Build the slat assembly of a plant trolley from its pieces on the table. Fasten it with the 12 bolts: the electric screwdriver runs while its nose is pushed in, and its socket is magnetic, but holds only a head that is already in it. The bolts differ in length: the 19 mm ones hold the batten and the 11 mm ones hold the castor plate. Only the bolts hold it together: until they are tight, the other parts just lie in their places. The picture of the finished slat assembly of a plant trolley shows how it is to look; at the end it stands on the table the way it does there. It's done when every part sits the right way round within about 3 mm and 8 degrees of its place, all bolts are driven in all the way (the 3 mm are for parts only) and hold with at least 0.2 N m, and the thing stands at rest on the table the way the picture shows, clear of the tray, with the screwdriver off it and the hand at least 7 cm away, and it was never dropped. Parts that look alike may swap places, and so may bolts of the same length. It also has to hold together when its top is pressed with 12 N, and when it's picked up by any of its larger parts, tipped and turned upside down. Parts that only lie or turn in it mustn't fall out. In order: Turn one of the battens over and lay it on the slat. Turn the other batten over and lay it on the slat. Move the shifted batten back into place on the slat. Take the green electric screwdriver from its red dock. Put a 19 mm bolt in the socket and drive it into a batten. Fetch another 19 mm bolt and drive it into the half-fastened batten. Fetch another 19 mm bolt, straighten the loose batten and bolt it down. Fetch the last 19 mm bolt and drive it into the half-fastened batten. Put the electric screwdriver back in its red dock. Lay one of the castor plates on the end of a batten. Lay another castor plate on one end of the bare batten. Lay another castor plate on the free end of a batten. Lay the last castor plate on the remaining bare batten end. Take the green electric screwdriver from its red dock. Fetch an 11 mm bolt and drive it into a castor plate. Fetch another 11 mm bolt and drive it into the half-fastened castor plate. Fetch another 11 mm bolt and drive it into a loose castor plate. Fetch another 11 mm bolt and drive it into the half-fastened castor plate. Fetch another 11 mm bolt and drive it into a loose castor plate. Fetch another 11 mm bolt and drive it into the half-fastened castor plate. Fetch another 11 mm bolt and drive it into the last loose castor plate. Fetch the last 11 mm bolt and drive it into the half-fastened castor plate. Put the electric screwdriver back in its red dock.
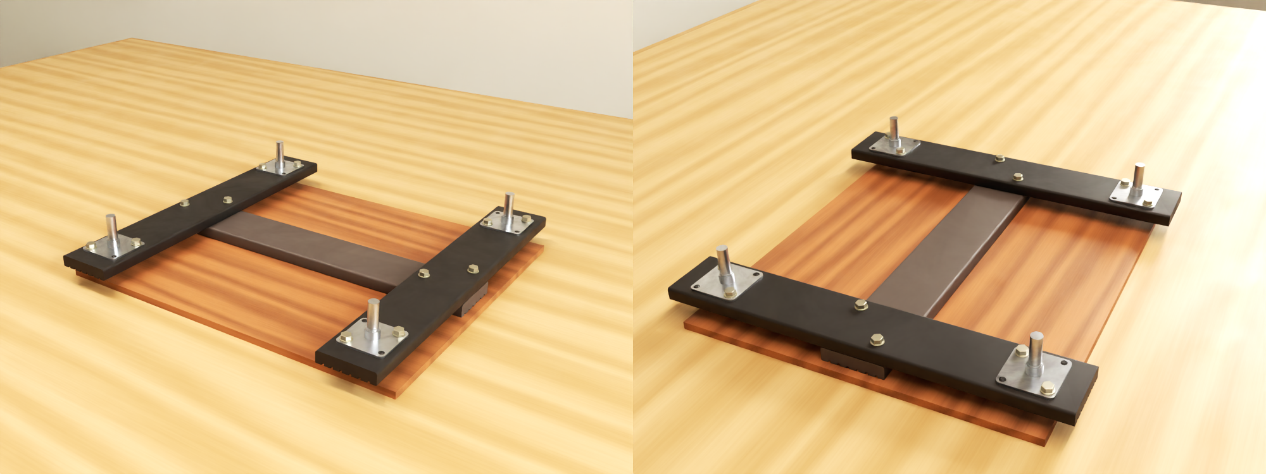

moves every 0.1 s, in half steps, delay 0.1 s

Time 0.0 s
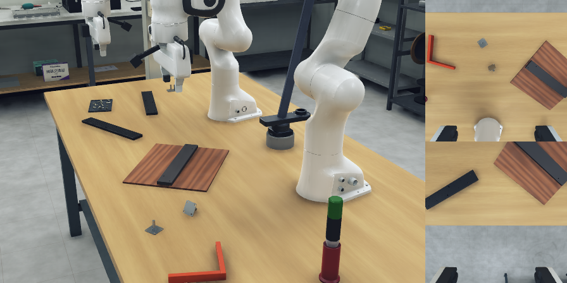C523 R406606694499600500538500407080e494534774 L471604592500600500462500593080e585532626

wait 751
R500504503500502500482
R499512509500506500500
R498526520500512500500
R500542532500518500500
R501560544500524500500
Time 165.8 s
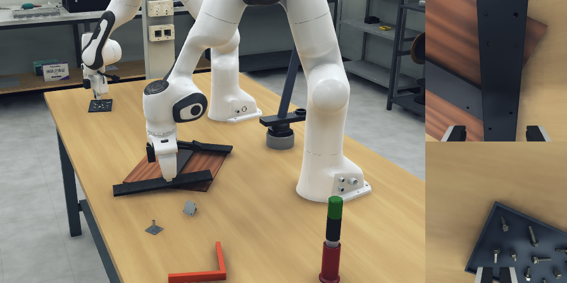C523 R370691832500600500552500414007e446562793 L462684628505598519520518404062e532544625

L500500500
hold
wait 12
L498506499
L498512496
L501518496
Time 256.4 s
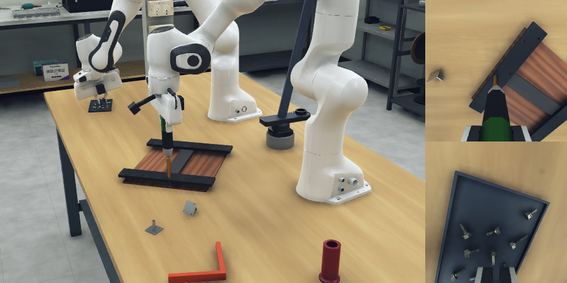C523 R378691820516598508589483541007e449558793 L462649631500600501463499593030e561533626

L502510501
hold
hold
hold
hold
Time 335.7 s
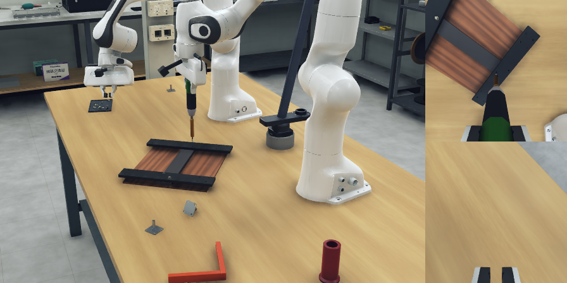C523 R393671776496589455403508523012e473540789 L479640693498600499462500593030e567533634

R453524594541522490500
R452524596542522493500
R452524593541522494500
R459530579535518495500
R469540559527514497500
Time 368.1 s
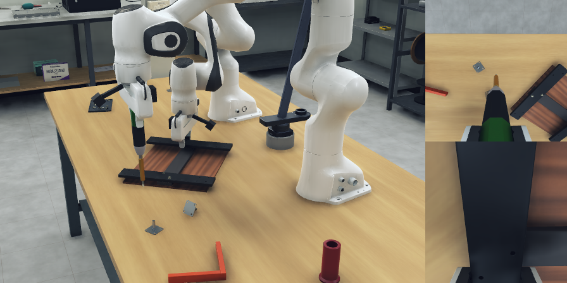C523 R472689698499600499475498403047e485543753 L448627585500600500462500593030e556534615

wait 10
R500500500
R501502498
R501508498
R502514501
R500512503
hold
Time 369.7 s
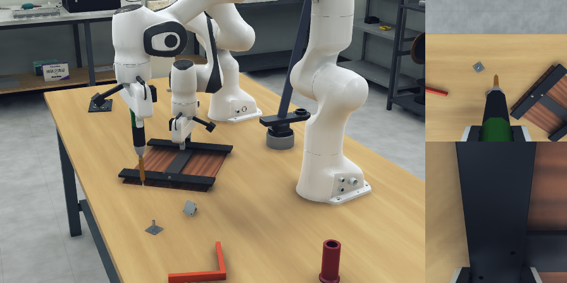C523 R472692698499600499475498403048e485544751 L448627585500600500462500593030e556534615

hold
hold
hold
hold
hold
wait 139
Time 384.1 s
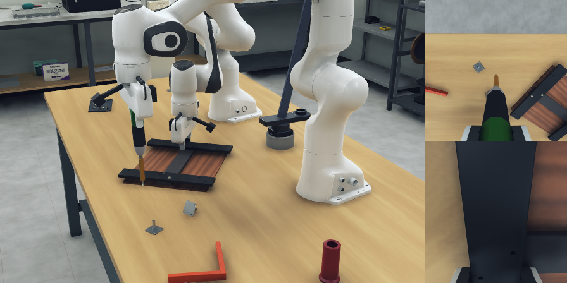C523 R472692698499600499475498403047e485544751 L448627585500600500462500593030e556534615

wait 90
R501500498
hold
hold
hold
hold
hold
hold
hold
hold
hold
hold
hold
hold
hold
hold
hold
hold
hold
hold
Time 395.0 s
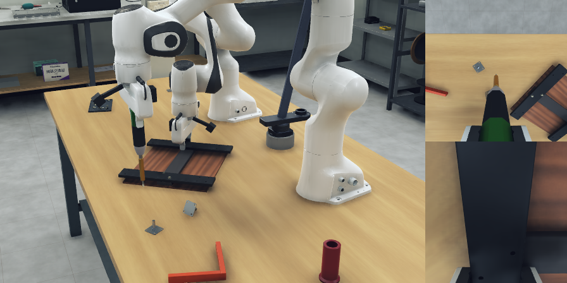C523 R472692698499600499475498403047e485544751 L448627585500600500462500593030e556534615

hold
hold
hold
hold
hold
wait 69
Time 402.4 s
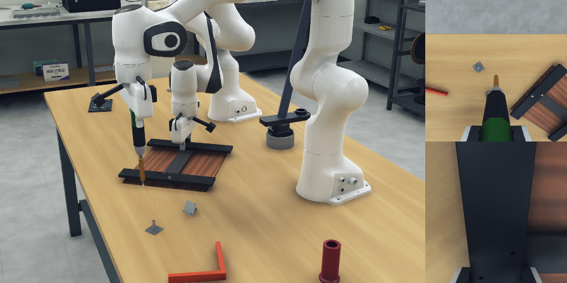C523 R472692698499600499475498403047e485544751 L448627585500600500462500593030e556534615

hold
hold
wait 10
R500500500500500500515
hold
hold
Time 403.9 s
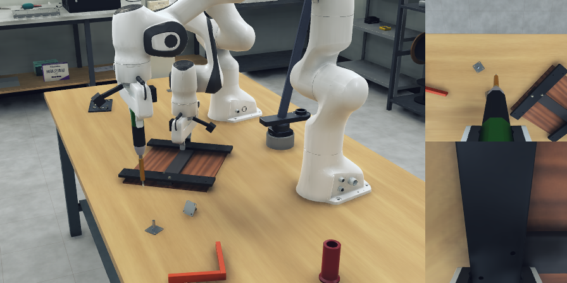C523 R472692698499600499475498403047e485544751 L448627585500600500462500593030e556534615

hold
hold
R500492500 L500500507
R500480500 L497500518
R498462499 L495500538
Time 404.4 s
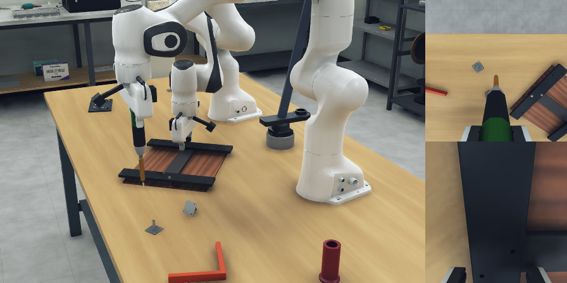C523 R472690698499600499475498403062e485544751 L448627586500600500462500593030e556534615

R497446500 L495502560
R484446516500508500500 L494504581
R464462541500520500500 L495504594
R445480564501530498500 L498504601
R436492575501536498500 L501504603
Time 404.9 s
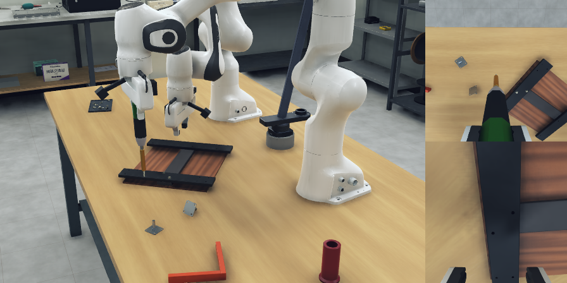C523 R467679704499600498466498406062e492537764 L447629605500600499462501592030e557534619

R430498578500540500500 L504506603
R429500580500540500500 L509506602499502502500
R429500580502540501500 L514506602
R430502583503540500460 L518504600
R430500583500538500460 L523506599
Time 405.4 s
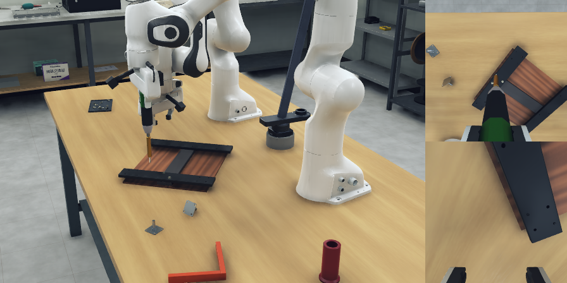C523 R448679726499600499434498425062e492535771 L449630633499600498462501593030e559533624

R429498584500538500460 L528506600502500501500
R427498583502540501460 L533506599
R425500582502540501473 L538506595
R425500582502540501500 L542504593
R428500582503540500500 L543504591
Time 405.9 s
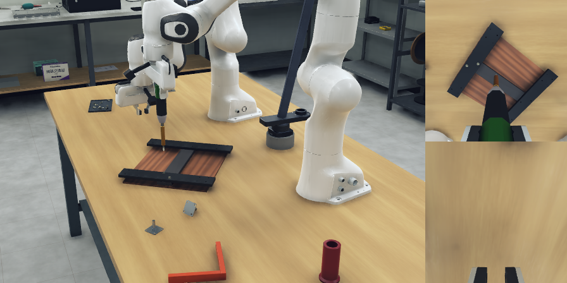C523 R429678748499600499411499453013e487535776 L458633660499600499462501593030e562533628

R427500580502538501500 L547504589
R428500582500538500500 L551506587500500503500
R428500582500540500500 L555504585
R427500580502540501500 L560506581
R428502582502538501500 L552514566
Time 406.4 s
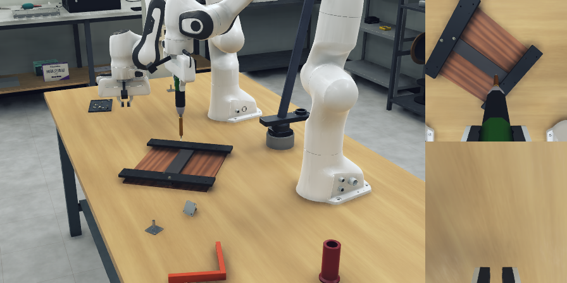C523 R409678770500600499401500489013e479538781 L472634684497600499462500592030e567533632

R428500582502538501500 L534526546
R428500582502538501500 L517530524
R428500582502538501500 L506526509
R429502580502540501500 L500514503
R428502579500540500500
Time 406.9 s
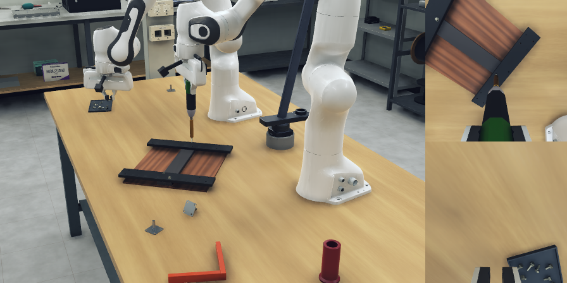C523 R390679793500600500403500525013e468543784 L478641693498600499462500593030e566533634

R436508570500534500500 L500498500
R450520558502526501500
R470538533500516503500
R488554514
R500552500
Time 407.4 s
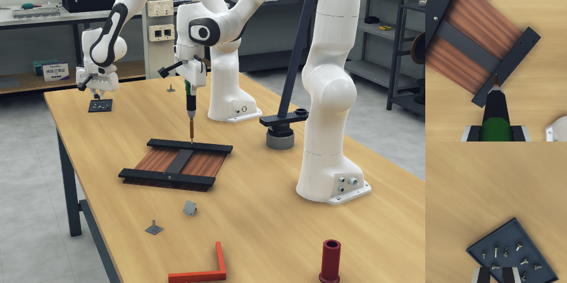C523 R377684808500600500413500549013e456551787 L478641693497600499462500593030e565533633

R502538497
R500518500
hold
hold
R501500498
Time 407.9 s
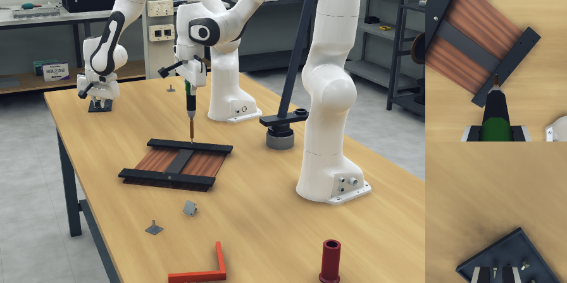C523 R377691808499600500413499549013e451556788 L478641693498600499462500593030e565533633

hold
hold
hold
hold
hold
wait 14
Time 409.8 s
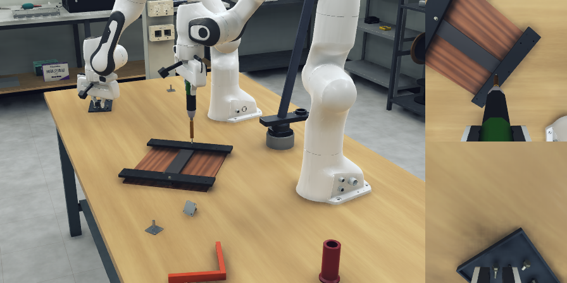C523 R377691807499600500413499549013e451556788 L478641693498600499462500593030e565533633

hold
hold
hold
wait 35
L500500500
L502508501
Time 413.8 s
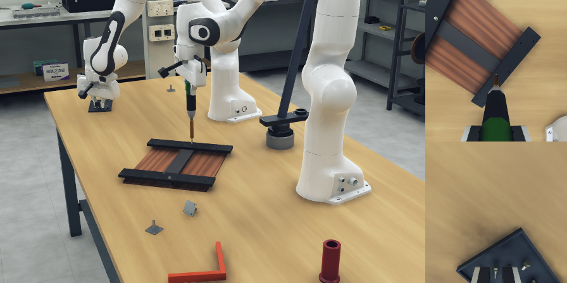C523 R377691807499600500413499549013e451556788 L478641693498600499462500593030e565533633

L505516503499500502500
L503512502
hold
L500498500
hold
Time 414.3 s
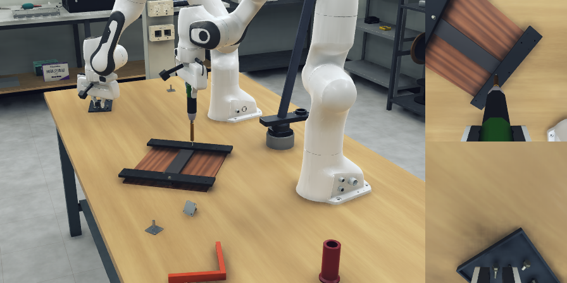C523 R377691807499600500413499549013e451556788 L479644693497600498462500593030e564534633

hold
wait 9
L500504500
L500510500
L500512500
L500512500
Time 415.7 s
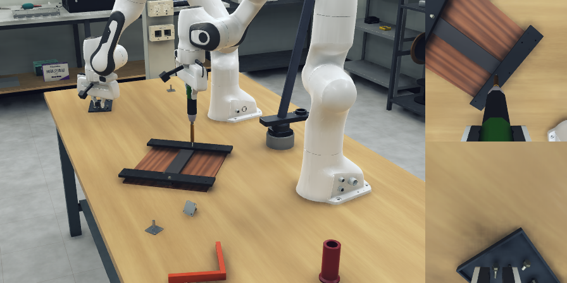C523 R377691807499600500413499549013e451556788 L479645693497600498462500593030e563534633

L500512500
L500510500
L500510500
L500512500
hold
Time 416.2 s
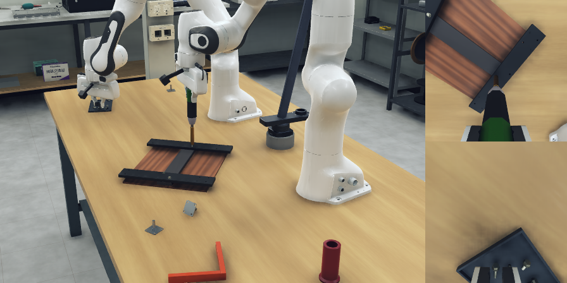C523 R377691807499600500413499549013e451556788 L479648693497600498462500593030e560534633

hold
hold
L501508498
hold
L501508498
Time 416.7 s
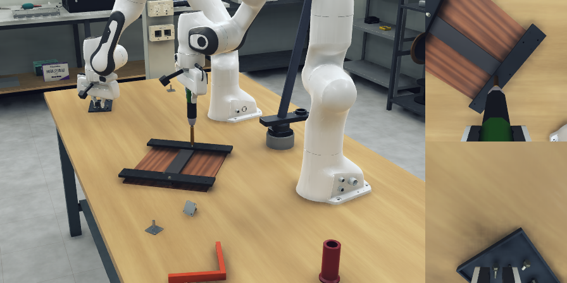C523 R377691807499600500413499549013e451556788 L479648693497600498462500593030e559534633

hold
hold
hold
hold
hold
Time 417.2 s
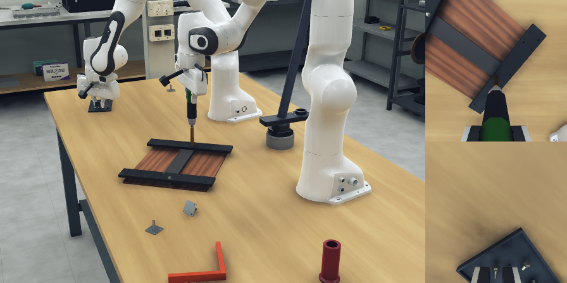C523 R377691807499600500413499549013e451556788 L479649693497600498462500593030e559534633

L503508500
hold
L501508498
hold
L501508498
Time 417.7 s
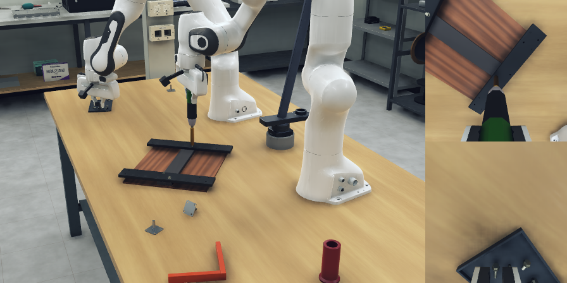C523 R377691807499600500413499549013e451556788 L479649693497600498462500593030e559534633

hold
hold
L500508500
L500510500
hold
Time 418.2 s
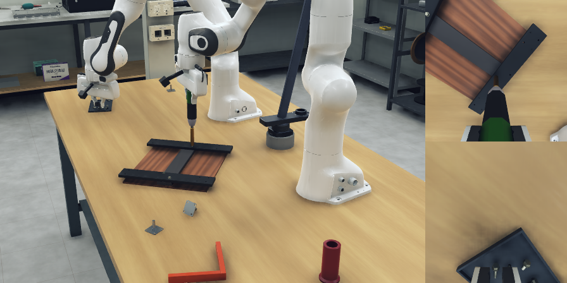C523 R377691807499600500413499549013e451556788 L479649693497600498462501593030e559534633

hold
L503508500
hold
L503510500
hold
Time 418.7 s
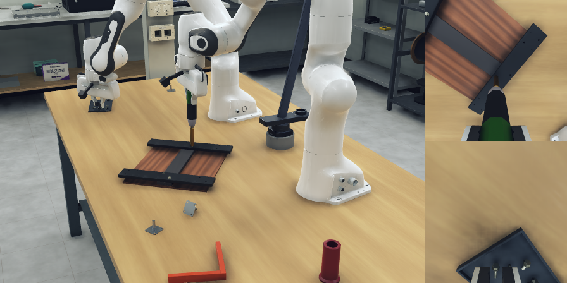C523 R377691807499600500413499549013e451556788 L479649693497600498462500593030e558534633

hold
hold
hold
hold
L501510498
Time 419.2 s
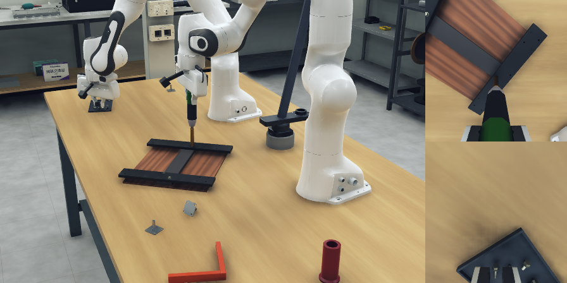C523 R377691807499600500413499549013e451556788 L479650693497600498462500593030e558534633

hold
hold
hold
hold
hold
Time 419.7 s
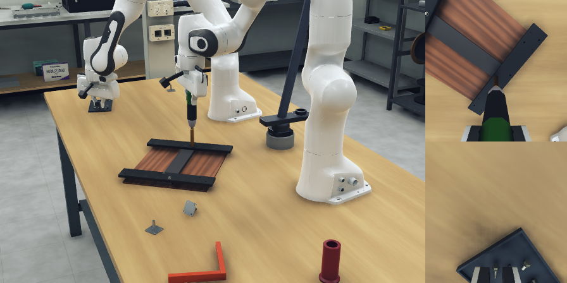C523 R377691807499600500413499549013e451556788 L479650693497600498462500593030e558535633

L503510500
hold
hold
hold
hold
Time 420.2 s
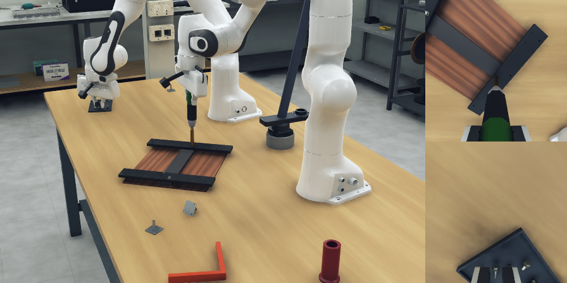C523 R377691807499600500413499549013e451556788 L479650693497600498462500592030e558535633

hold
hold
hold
hold
hold
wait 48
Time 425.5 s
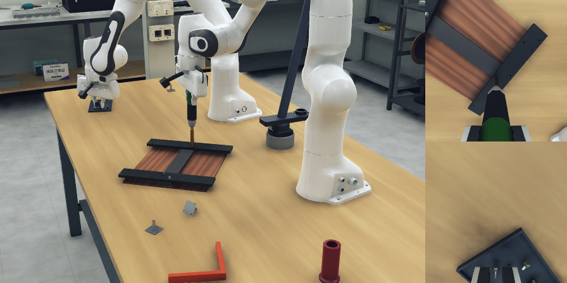C523 R377691807499600500413499549013e451556788 L479650693497600498462500593030e558535633

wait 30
L501510498
hold
hold
hold
hold
hold
L503512500
hold
hold
hold
